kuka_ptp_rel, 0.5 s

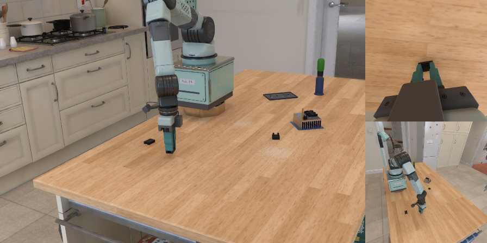R joints 86 59 17 99 -34 27 -62, 144 -498 41, 0 0 -100, 28 -96 0, 20. Camera 955 -1665 642, -51 79 -34, 85 53 -4

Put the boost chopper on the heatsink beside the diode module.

PTP_REL {A1 -5.61, A2 -12.31, A3 0.96, A4 7.84, A5 6.89, A6 3.01, A7 11.24}
GRIP(16.3)
